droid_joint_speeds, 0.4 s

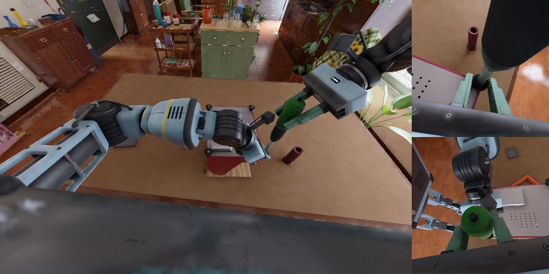R joints 129 58 -100 110 -40 68 -61, 414 -158 372, -19 68 -70, 97 26 0, 37. L joints 95 11 -88 105 59 -51 24, 414 -161 208, 18 -67 -72, -97 -26 0, 28. Torso joints 459. Base. Camera 154 8 608, 60 6 -79, 11 -99 0

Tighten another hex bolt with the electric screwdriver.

[-1.20, -0.09, 1.58, 0.01, -0.59, 0.54, 0.53, 0.75, 0.03, 0.00, 0.02, 0.02, 0.00, -0.02, 0.01, 0.77, -0.007, 0.000, 0.000, 0.000]
